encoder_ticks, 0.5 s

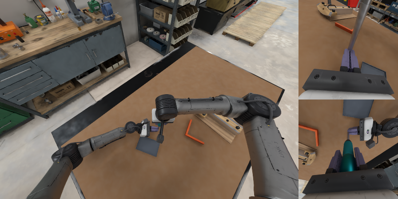R joints 78 28 -86 123 78 -95 94, 389 -59 264, 4 0 -100, -1 100 0, 34. L joints 31 29 -72 95 -66 28 -81, 390 -45 75, 0 -96 -27, -100 0 0, 2. Torso joints 390. Base. Head 0 60. Camera 227 0 763, 50 0 -87, 0 -100 0
2933,2372,1070,3451,2937,971,3115,34,2405,2382,1225,3132,1294,2362,1130,2,390,0,0,2048,2049,2730

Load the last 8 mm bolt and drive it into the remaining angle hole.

2935,2373,1076,3451,2949,970,3115,0,2403,2382,1228,3133,1298,2363,1127,0,390,0,0,2048,2049,2730
